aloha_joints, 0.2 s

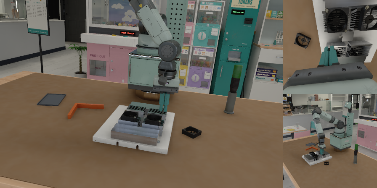R joints 18 56 45 122 -75 38 -105, 376 94 88, 0 0 -100, 11 -99 0, 6. Camera 1210 152 428, -93 -17 -33, -20 98 7
[0.319, 0.979, 0.790, 2.128, -1.302, 0.658, -1.826, 0.07]

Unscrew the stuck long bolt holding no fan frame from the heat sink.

[0.345, 0.999, 0.821, 2.129, -1.327, 0.686, -2.130, 0.00]
